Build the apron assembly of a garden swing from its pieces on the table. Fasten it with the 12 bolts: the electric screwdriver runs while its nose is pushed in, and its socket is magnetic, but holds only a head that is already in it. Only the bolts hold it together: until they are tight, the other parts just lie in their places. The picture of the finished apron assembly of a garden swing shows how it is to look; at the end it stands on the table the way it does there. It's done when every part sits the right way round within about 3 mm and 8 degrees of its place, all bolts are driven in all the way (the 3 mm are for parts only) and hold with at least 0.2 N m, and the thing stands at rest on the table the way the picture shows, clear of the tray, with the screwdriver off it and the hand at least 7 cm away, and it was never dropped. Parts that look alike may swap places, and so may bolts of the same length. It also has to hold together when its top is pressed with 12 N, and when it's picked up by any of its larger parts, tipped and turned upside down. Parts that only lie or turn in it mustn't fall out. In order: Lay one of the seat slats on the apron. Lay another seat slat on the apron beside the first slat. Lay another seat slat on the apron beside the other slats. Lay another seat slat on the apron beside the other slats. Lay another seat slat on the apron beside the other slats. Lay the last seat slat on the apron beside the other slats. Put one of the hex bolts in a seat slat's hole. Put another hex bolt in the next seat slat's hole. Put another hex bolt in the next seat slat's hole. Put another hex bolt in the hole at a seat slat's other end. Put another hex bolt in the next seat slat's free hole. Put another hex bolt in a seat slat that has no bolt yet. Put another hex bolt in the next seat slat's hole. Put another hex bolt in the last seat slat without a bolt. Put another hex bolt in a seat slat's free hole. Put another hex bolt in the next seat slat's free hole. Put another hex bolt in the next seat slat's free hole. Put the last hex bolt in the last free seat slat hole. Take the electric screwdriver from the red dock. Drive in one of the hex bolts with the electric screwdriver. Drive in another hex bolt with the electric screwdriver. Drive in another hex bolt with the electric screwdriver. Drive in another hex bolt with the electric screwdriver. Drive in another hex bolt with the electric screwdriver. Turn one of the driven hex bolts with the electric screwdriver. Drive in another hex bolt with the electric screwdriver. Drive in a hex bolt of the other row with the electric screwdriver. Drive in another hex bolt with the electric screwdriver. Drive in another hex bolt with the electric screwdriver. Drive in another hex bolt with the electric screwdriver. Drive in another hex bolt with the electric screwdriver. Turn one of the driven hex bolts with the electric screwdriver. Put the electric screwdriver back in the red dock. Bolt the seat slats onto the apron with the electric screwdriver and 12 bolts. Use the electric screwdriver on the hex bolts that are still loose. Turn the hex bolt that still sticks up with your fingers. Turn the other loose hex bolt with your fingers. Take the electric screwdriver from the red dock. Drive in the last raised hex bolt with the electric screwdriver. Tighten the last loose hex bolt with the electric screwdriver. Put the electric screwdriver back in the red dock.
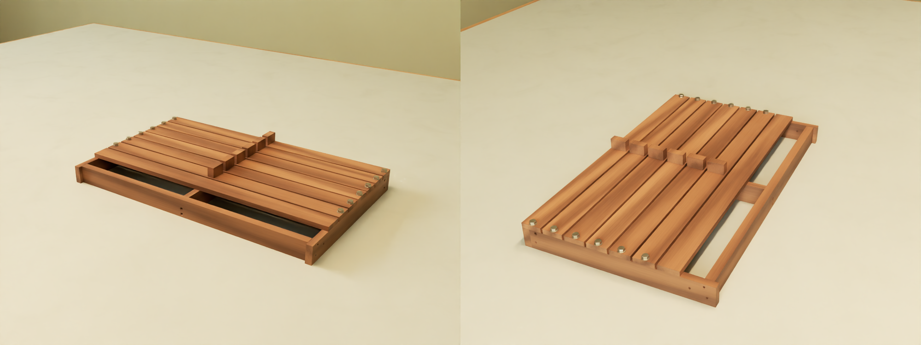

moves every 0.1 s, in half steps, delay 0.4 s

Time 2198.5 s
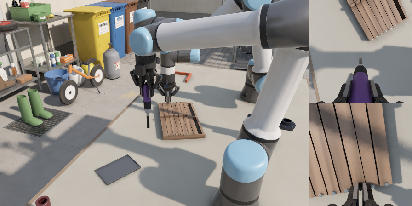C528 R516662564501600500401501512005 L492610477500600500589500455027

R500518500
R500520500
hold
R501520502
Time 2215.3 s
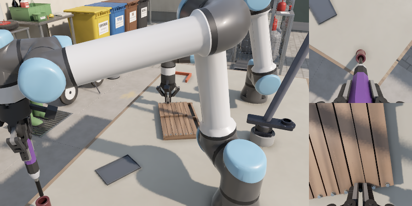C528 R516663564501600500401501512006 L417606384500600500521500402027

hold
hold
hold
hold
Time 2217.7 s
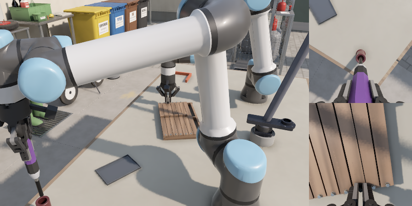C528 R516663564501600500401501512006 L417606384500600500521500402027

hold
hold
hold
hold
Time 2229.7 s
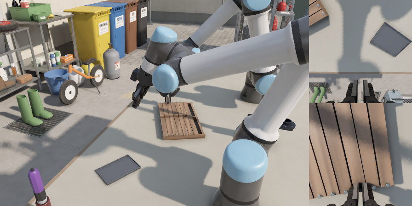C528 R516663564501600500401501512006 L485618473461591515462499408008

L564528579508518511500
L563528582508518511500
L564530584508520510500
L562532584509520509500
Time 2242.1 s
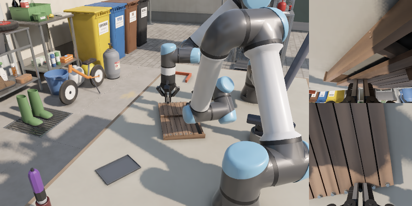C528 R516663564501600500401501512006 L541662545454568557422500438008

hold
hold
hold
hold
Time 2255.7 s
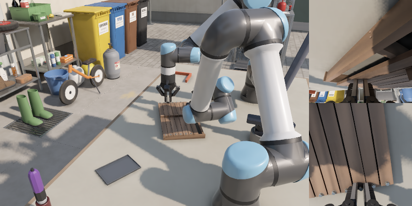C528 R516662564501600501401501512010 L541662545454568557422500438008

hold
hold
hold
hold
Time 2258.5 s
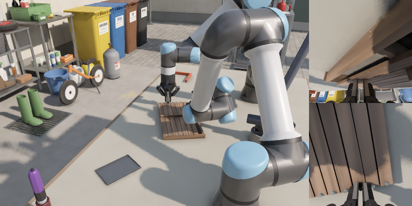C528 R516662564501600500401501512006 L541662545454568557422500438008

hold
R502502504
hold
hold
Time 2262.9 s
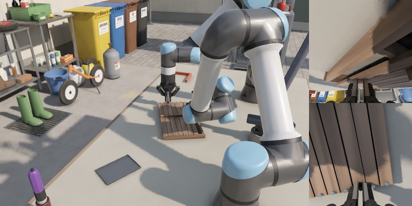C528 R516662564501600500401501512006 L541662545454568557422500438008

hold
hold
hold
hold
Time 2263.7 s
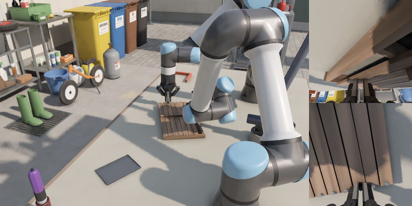C528 R516662564501600500401501512006 L541662545454568557422500438008

hold
hold
hold
hold
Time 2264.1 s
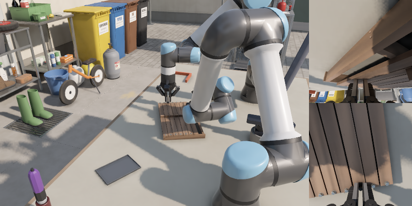C528 R516662564501600500401501512006 L541662545454568557422500438008

hold
hold
hold
hold
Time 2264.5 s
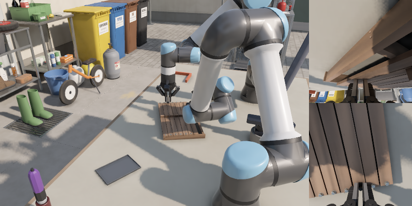C528 R516662564501600500401501512006 L541662545454568557422500438008

hold
hold
hold
hold
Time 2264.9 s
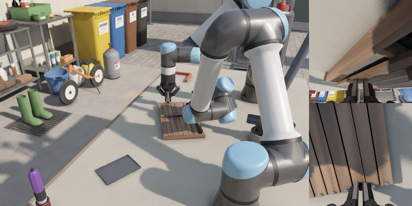C528 R516662564501600500401501512006 L541662545454568557422500438008

hold
hold
hold
hold
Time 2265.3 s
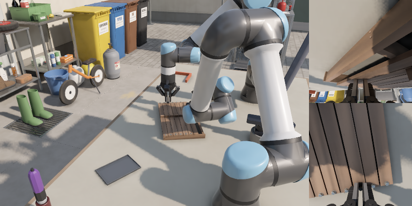C528 R516662564501600500401501512006 L541662545454568557422500438008

hold
hold
hold
hold
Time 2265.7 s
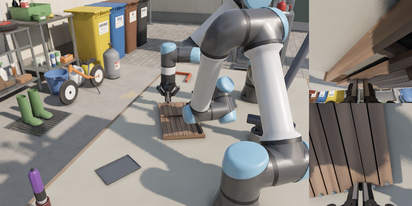C528 R516662564501600500401501512006 L541662545454568557422500438008

hold
R505502504
hold
R506502506
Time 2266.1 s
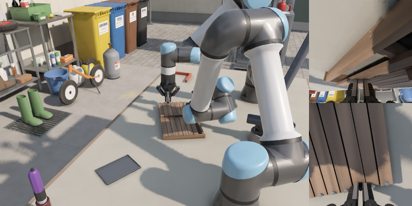C528 R516662564501600500401501512006 L541662545454568557422500438008

hold
hold
hold
hold
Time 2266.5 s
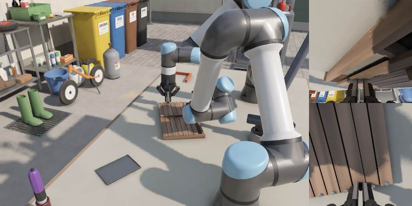C528 R516662564500600500401500512006 L541662545454568557422500438008

hold
hold
hold
hold
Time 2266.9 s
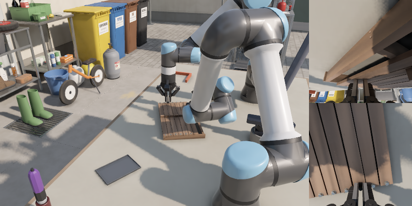C528 R516662564500600500401500512006 L541662545454568557422500438008

hold
hold
hold
hold
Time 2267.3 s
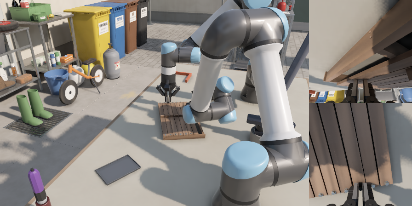C528 R516662564500600500401500512006 L541662545454568557422500438008

hold
hold
hold
hold
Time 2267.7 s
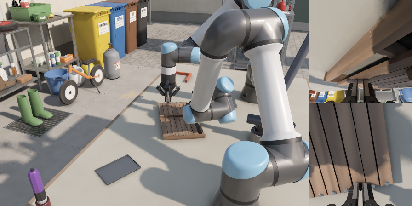C528 R516662564500600500401500512006 L541662545454568557422500438008

hold
hold
hold
hold
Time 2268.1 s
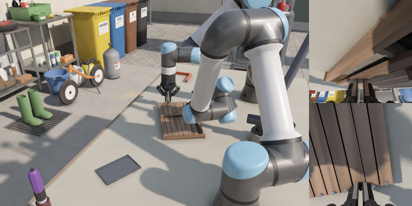C528 R516662564500600500401500512006 L541662545454568557422500438008

hold
hold
hold
hold
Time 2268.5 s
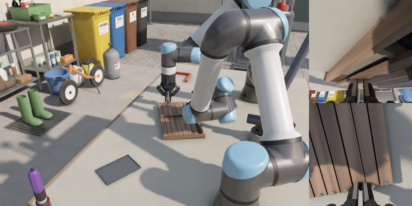C528 R516662564500600500401500512006 L541662545454568557422500438008

hold
hold
hold
hold
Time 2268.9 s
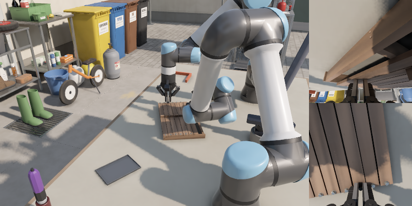C528 R516662564500600500401500512006 L541662545454568557422500438008

hold
hold
hold
hold
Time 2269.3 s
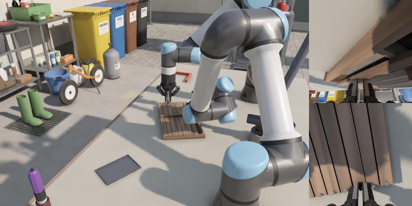C528 R516662564500600500401500512006 L541662545454568557422500438008

hold
hold
hold
hold
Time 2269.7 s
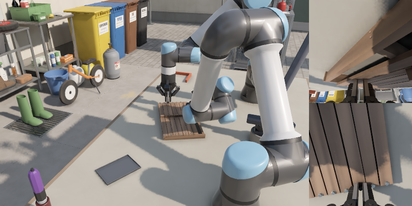C528 R516662564500600500401500512006 L541662545454568557422500438008

hold
hold
hold
hold
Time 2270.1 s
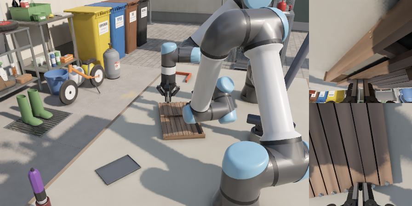C528 R516662564500600500401500512006 L541662545454568557422500438008

hold
hold
hold
hold
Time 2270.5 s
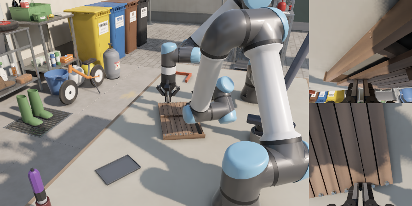C528 R516662564500600500401500512006 L541662545454568557422500438008

hold
hold
hold
hold
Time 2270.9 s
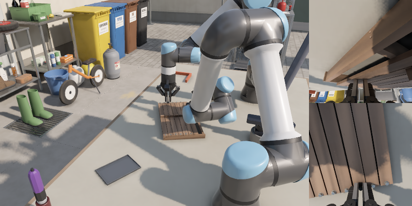C528 R516662564500600500401500512006 L541662545454568557422500438008

hold
hold
hold
hold
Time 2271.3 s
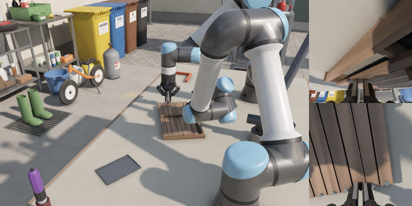C528 R516662564500600500401500512006 L541662545454568557422500438008

hold
hold
hold
hold
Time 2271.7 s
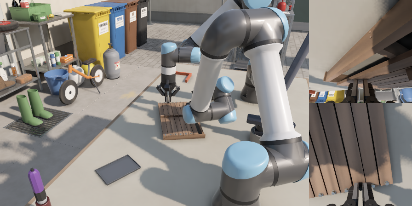C528 R516662564500600500401500512006 L541662545454568557422500438008

hold
hold
hold
hold
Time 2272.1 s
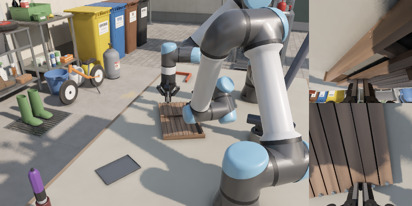C528 R516662564500600500401500512006 L541662545454568557422500438008

hold
hold
hold
hold
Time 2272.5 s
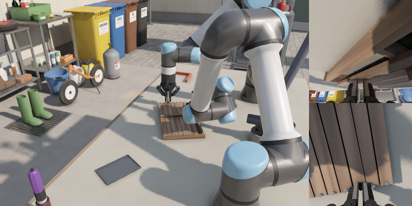C528 R516662564500600500401500512006 L541662545454568557422500438008

hold
hold
hold
hold
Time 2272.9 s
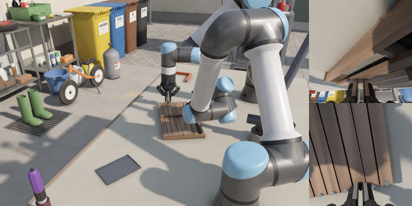C528 R516662564500600500401500512006 L541662545454568557422500438008

hold
hold
hold
hold
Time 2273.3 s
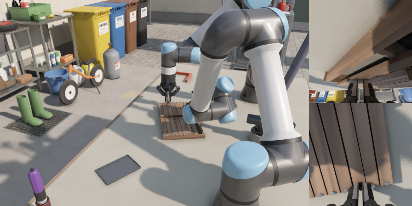C528 R516662564500600500401500512006 L541662545454568557422500438008

R504502503
R503502501
R500502500
hold
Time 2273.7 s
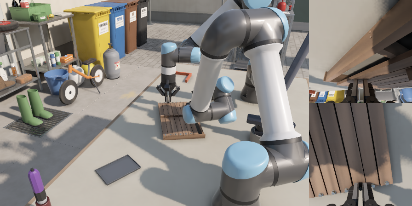C528 R516662564500600500401500512006 L541662545454568557422500438008

hold
hold
hold
hold
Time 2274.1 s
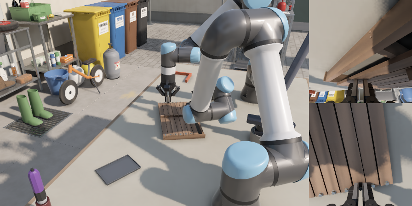C528 R516662564501600500401501512006 L541662545454568557422500438008

hold
hold
hold
hold
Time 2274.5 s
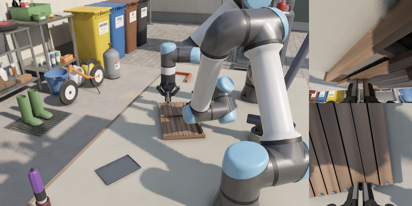C528 R516662564501600500401501512006 L541662545454568557422500438008

hold
hold
hold
hold
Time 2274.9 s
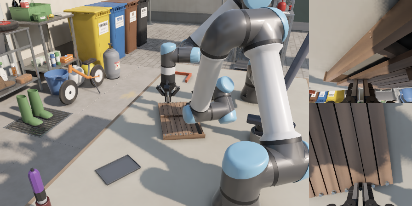C528 R516662564501600500401501512006 L541662545454568557422500438008

hold
hold
hold
hold
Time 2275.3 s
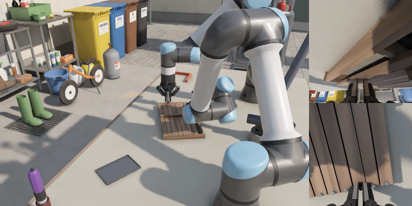C528 R516662564501600500401501512006 L541662545454568557422500438008

hold
hold
hold
hold
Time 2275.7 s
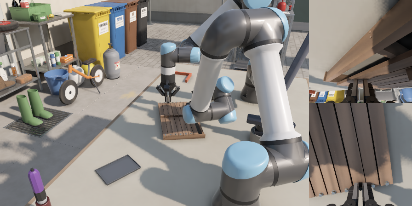C528 R516662564501600500401501512006 L541662545454568557422500438008

hold
hold
hold
hold
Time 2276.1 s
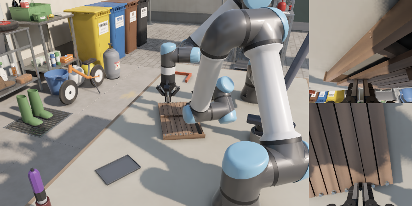C528 R516662564501600500401501512006 L541662545454568557422500438008

hold
hold
hold
hold
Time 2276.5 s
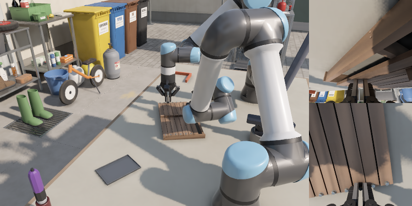C528 R516662564501600500401501512006 L541662545454568557422500438008

hold
hold
hold
hold
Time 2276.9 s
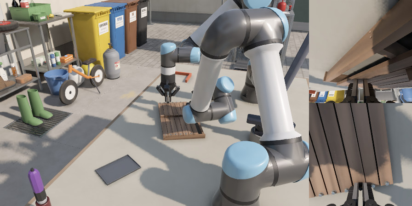C528 R516662564501600500401501512006 L541662545454568557422500438008

R500502500500498500500
R500502500500488500500
R500502500500478500500
R500502500500474500500
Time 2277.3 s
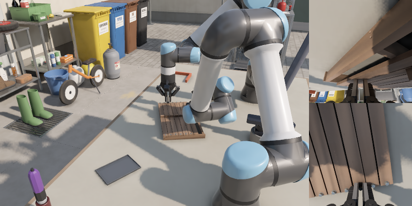C528 R516662564501600500401501512006 L541662545454568557422500438008

R500502500500472500500
R500502500500472500500
R500502500500474500500
R500502500500484500500
